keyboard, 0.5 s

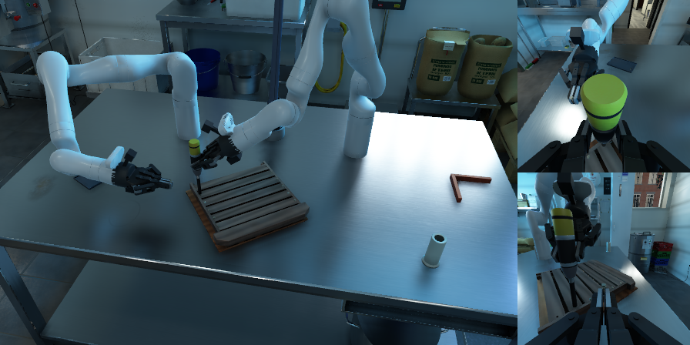R -284 788 966, 98 12 -19, -19 0 -98, 2. L -179 742 1016, -81 58 10, 13 0 99, 31. Camera 914, 0 61 79, 100 0 0

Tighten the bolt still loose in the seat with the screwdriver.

R> x2 L> r3 x31
